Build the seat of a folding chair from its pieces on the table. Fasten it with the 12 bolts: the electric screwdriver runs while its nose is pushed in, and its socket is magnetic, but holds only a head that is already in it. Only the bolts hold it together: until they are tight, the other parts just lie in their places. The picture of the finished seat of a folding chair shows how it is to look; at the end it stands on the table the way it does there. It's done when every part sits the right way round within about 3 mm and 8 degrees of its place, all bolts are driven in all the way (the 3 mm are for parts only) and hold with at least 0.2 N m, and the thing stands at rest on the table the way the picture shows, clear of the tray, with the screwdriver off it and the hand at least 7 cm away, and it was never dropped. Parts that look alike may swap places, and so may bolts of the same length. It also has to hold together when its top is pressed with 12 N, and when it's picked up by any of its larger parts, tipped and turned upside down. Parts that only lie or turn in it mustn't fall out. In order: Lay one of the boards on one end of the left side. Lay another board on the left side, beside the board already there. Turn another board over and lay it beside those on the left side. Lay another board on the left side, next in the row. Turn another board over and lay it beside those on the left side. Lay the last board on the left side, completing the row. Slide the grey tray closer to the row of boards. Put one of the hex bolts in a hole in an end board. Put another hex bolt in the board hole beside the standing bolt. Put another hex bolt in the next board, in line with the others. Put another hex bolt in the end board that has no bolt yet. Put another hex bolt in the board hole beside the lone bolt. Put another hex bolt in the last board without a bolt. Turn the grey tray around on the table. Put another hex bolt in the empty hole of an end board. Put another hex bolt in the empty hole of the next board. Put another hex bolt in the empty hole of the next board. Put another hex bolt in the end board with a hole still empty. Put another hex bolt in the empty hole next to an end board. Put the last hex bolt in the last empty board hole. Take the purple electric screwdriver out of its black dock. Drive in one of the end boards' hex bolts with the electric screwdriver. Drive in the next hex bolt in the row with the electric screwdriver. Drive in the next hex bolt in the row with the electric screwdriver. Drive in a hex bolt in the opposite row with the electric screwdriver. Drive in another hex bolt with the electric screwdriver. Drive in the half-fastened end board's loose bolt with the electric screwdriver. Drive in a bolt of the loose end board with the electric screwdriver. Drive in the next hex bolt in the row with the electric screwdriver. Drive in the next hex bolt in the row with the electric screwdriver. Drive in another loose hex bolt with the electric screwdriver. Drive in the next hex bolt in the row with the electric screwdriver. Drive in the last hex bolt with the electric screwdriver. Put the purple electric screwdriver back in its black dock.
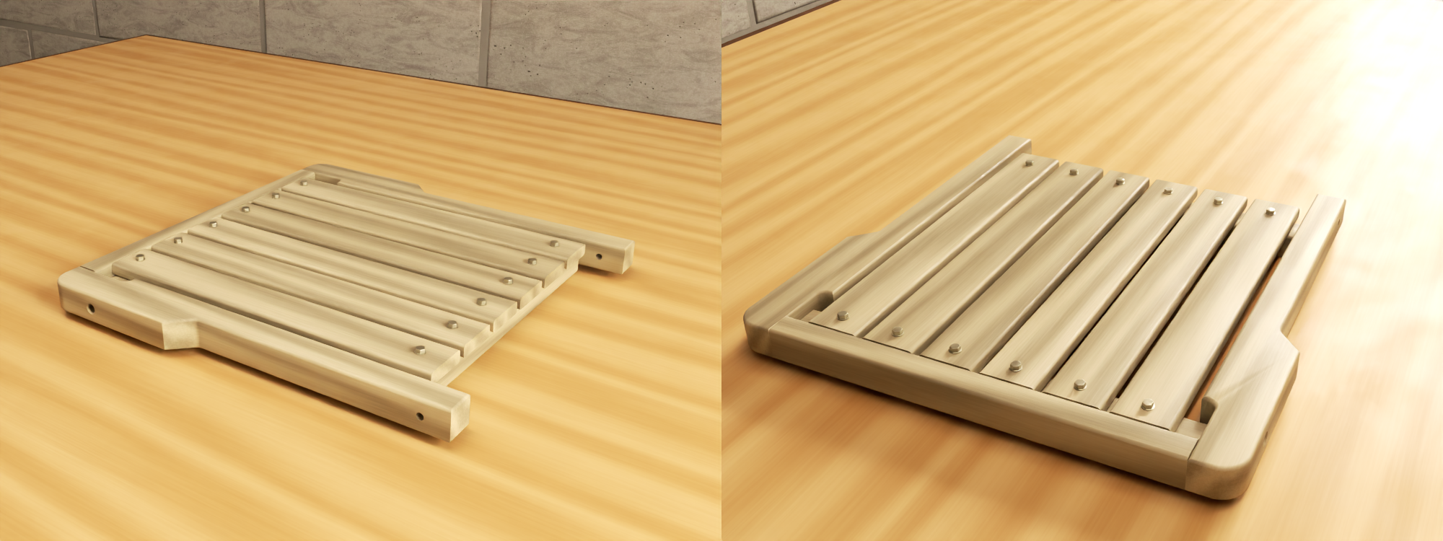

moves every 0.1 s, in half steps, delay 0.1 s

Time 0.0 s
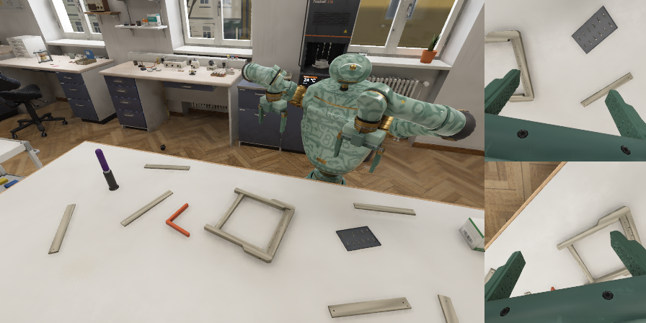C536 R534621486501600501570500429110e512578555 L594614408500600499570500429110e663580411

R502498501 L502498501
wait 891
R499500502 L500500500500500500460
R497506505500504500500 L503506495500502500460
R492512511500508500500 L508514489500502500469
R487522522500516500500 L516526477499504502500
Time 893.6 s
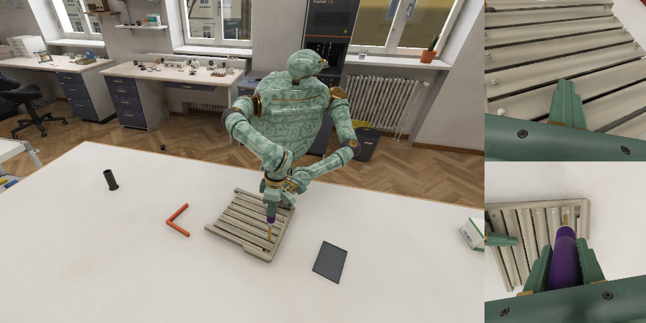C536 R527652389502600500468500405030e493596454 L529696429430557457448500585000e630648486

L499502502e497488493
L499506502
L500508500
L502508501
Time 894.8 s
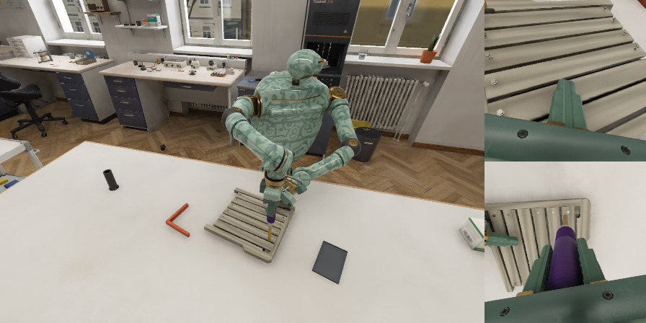C536 R527652389502600500468500405030e493596454 L529696429429556457448500585000e630646485

hold
hold
hold
R501500496
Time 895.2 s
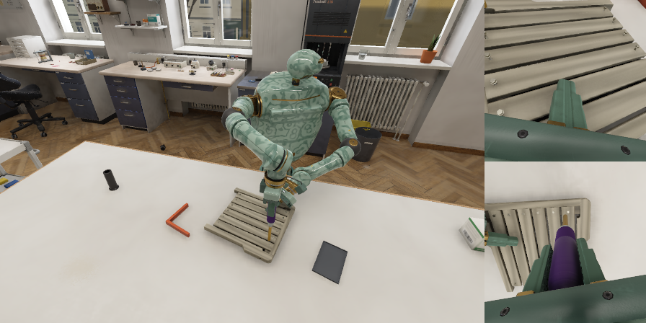C536 R527652389502600500468500405030e493596454 L529696429429556457448500585000e630646485

R502506490
R504510488
R504510491
R502510494
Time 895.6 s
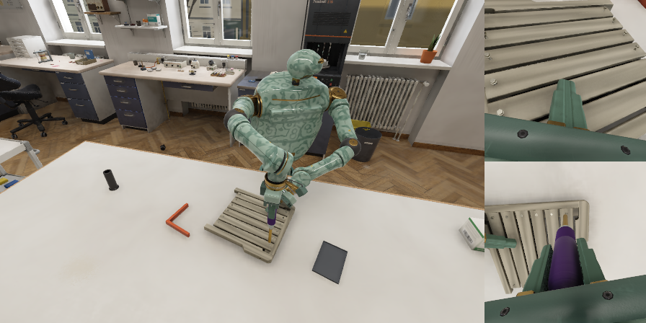C536 R527654387502600500468501405030e496598453 L529696429429556457448500585000e630646485

R501510498
R500512500
R500512500
R500510500
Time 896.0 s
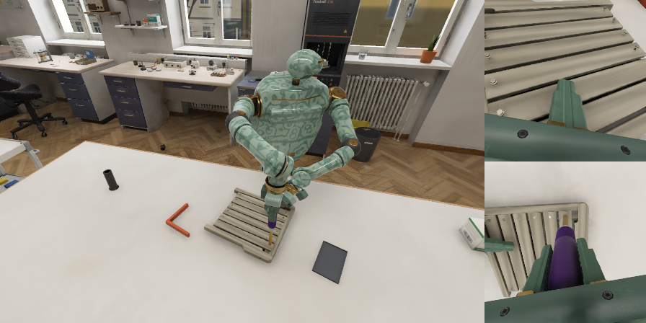C536 R528656387502600500468500405030e497599453 L529696429429556457448500585000e630646485

R500512500
hold
R500510500500500500500
hold
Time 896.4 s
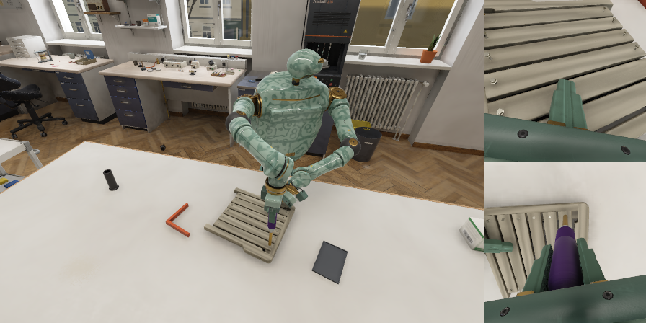C536 R528657387502600500468500405030e497600453 L529696429429556457448500585000e630646485

R498510499
hold
hold
R500508500
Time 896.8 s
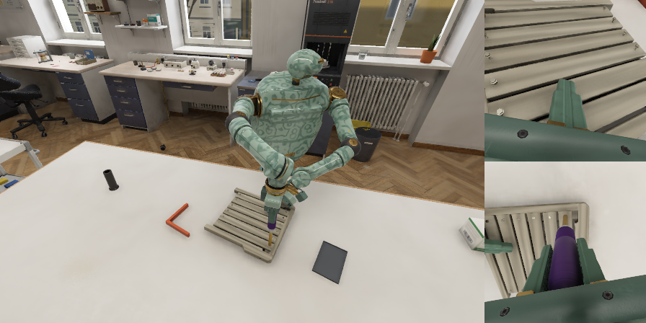C536 R528658387502600500468500405030e496600453 L529696429429556457448500585000e630647485

R500510500
hold
R500510497
hold
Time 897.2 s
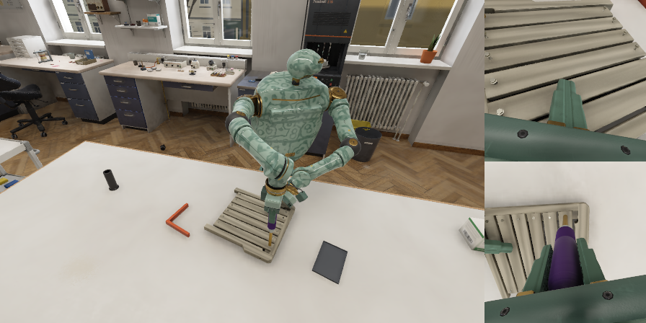C536 R528658387501600499468500405030e497600453 L529696430429556457448500585000e630646485

hold
hold
hold
hold
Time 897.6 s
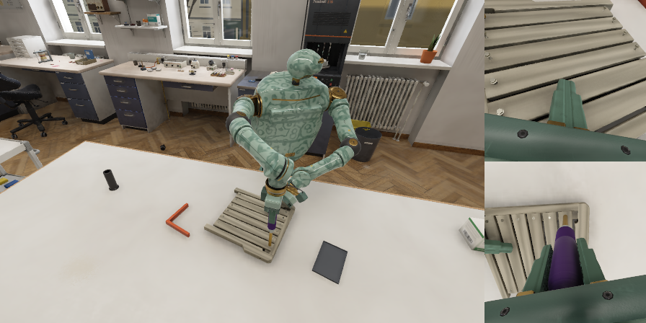C536 R528658387501600500468500405030e497600453 L529696430429556457448500585000e630646485

hold
hold
hold
hold
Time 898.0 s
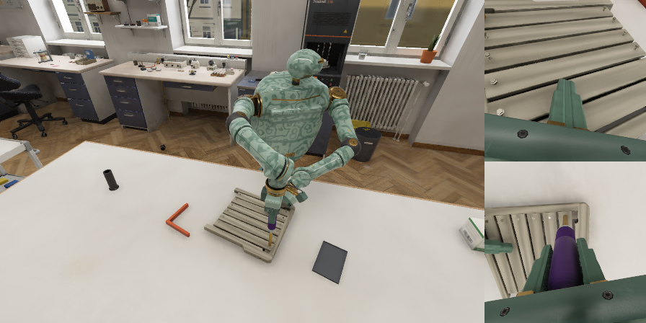C536 R528658387501600500468500405030e497600453 L529696429429556457448500585000e630646485

hold
hold
hold
hold
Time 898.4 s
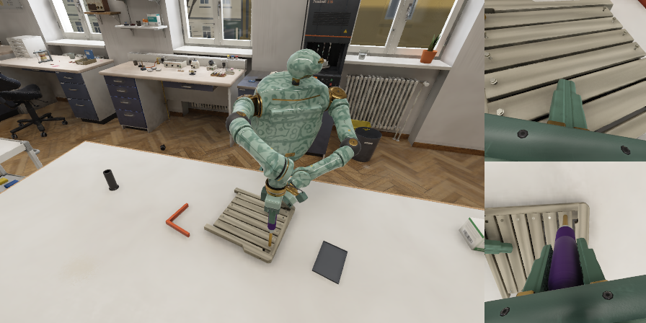C536 R528658387501600500468500405030e497600453 L529696429429556457448500585000e630646485

hold
L500512500
R500508500
R498510499
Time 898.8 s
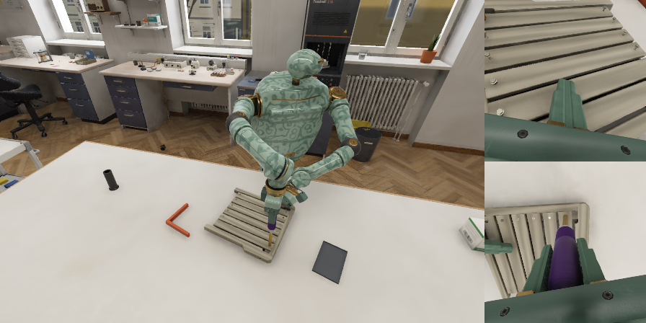C536 R528658387501600500468500405030e497600453 L529696429429556457448500585000e630646485

R498510499
hold
R500510500
L502512501
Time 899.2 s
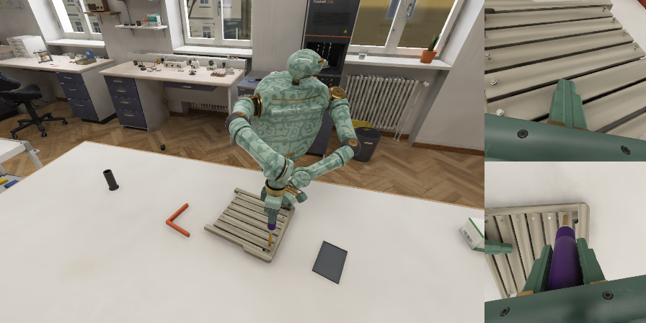C536 R528659387501600499468500405030e496600453 L529696429429556457448500585000e630647485

R498510499
hold
R498512499
hold
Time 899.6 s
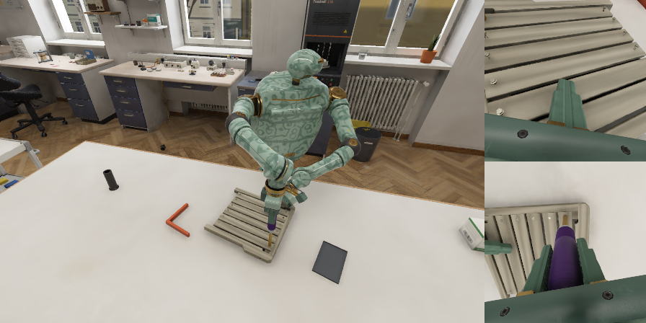C536 R528659387502600500468500405030e496601453 L529696430429556457448500585000e630647485

hold
hold
hold
R500512497
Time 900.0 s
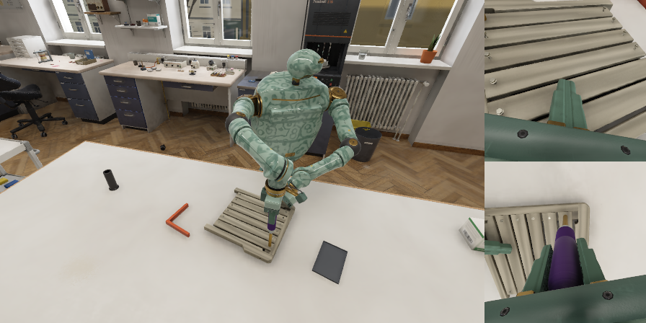C536 R528659387502600500468500405030e496601453 L529696430429556457448500585000e630647485

hold
hold
R500512500
hold
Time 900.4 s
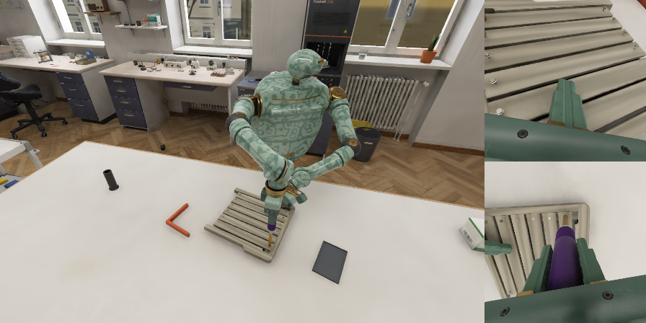C536 R528659387501600500468500405030e496601453 L529696430429556457448500585000e630647485

hold
hold
R498512499
hold
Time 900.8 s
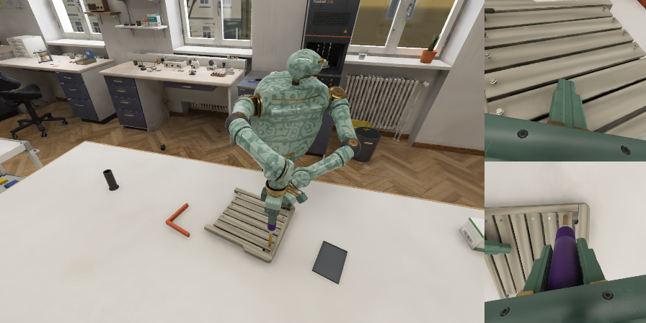C536 R528660387501600499468500405030e496601453 L529696430429556457448500585000e630647485

hold
hold
hold
hold
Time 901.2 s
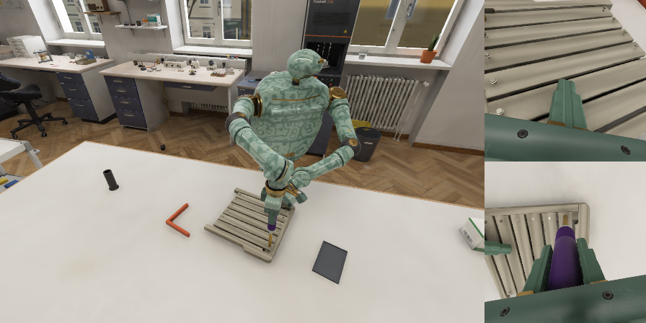C536 R528660387501600499468500405030e496601453 L529696430429556457448500585000e630647485

hold
hold
hold
hold
